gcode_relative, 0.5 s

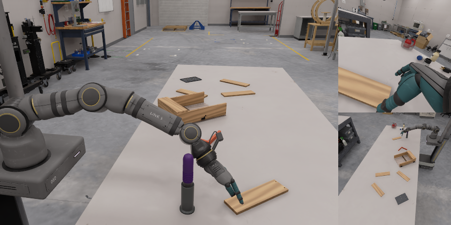R 747 -2 66, 41 22 -88, 48 -87 0, 55, tips 13 -6 104, 13 85 105, 5 37 63. Base. Camera 677 -671 607, -17 90 -40, 98 18 -1

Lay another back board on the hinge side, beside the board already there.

G91 G1 X5.2 Y4.1 Z-41.9 A0.0 B0.0 C0.0 S54.3
